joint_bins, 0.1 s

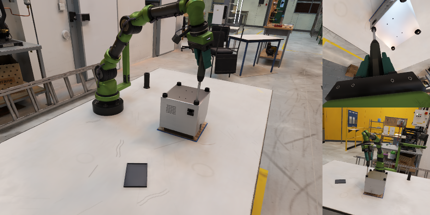R joints 9 32 -2 46 -121 -116 153, 520 -21 353, 19 30 -93, -84 54 0, 33. Camera 752 -830 563, -40 80 -45, 88 47 5

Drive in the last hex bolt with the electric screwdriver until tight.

128 128 128 128 128 128 128 1
